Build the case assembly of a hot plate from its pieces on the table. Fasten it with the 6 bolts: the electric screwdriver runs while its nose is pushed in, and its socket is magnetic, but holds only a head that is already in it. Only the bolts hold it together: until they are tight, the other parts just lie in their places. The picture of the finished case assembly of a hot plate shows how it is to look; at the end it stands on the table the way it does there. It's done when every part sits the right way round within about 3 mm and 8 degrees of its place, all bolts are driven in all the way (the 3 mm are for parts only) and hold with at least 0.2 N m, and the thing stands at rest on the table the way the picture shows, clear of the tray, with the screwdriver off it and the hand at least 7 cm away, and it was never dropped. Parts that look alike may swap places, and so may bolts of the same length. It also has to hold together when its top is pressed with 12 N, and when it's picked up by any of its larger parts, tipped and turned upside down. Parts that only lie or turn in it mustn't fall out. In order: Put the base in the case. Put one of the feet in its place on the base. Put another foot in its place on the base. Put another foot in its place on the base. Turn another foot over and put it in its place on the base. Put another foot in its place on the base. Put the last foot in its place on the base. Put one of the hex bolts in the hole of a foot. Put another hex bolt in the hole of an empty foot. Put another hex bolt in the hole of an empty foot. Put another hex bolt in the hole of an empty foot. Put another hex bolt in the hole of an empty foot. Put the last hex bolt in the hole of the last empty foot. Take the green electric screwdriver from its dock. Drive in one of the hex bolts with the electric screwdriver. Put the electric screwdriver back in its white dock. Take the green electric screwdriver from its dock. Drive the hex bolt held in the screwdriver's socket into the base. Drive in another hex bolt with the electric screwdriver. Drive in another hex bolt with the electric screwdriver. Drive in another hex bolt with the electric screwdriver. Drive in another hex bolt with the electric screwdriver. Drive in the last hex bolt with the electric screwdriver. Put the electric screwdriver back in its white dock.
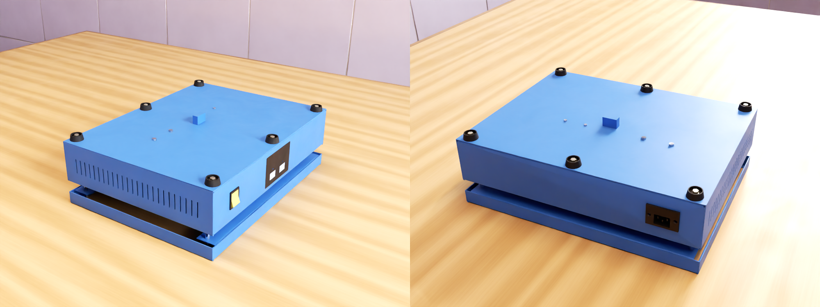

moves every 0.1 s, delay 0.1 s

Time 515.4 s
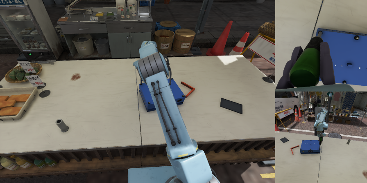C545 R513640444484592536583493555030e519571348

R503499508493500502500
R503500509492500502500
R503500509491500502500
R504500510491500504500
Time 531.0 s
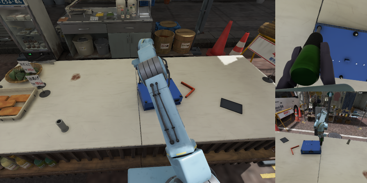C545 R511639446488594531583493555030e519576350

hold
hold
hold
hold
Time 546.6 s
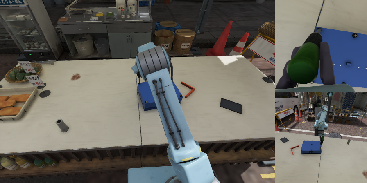C545 R511640439486586549583483553030e518561341

hold
hold
hold
hold
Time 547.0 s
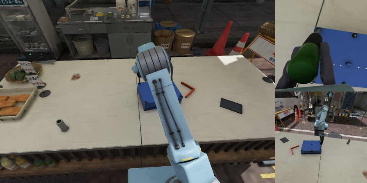C545 R511640439486586549583483553031e518561341

hold
hold
hold
hold
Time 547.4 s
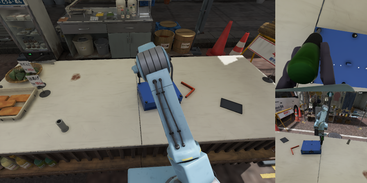C545 R511640439486586549583483553031e518561340

hold
hold
hold
hold
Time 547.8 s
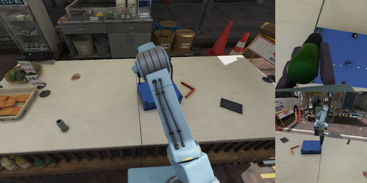C545 R511640439487586549583483553031e518561340

hold
hold
hold
hold
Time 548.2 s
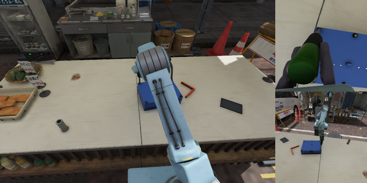C545 R511640439486586549583483553031e518561341

hold
hold
R500499499
R499499496503501497500
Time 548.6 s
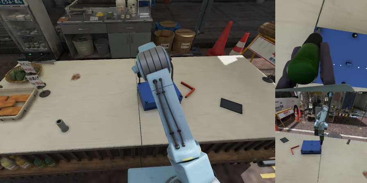C545 R511640439486586549583483553031e518561340

R497500494505501496500
R495500493507500495500
R496500491508501495500
R495501489509501495500
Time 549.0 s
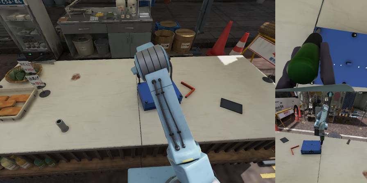C545 R509640437489583554583478551031e516558337

R496501489508500495500
R497501490506500495500
hold
hold
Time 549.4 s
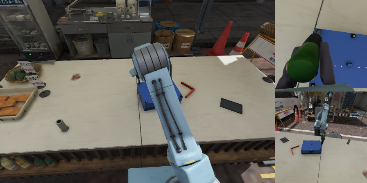C545 R508640434492579561583471548031e514555334

hold
hold
hold
hold
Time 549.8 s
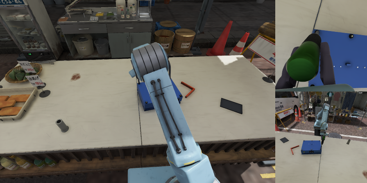C545 R508640434493578562582470548032e514555334

hold
hold
hold
hold
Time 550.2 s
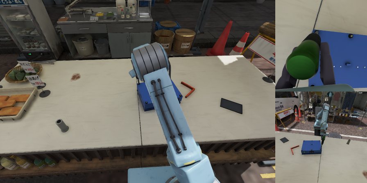C545 R508641434493578562582470548032e514556334

hold
hold
hold
hold
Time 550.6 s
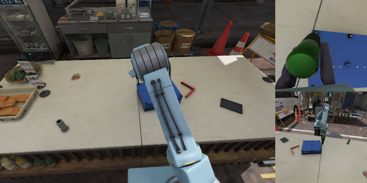C545 R508641434493578562582469548032e514555334

hold
hold
hold
hold
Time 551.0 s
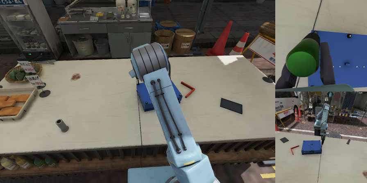C545 R508640434493578562582469548032e514555334

hold
hold
R501501497
R501499498
